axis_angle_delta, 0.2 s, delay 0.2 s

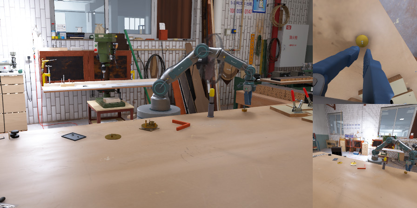R 366 571 69, -2 7 -100, -49 87 7, 16. Base. Camera 2068 -943 534, -89 40 -22, 41 91 1

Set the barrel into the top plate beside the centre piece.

position: -0.3 -0.4 -0.1; rotation: -0.82 -0.06 -0.58 0.1
base: 0.0 0.0 0.0
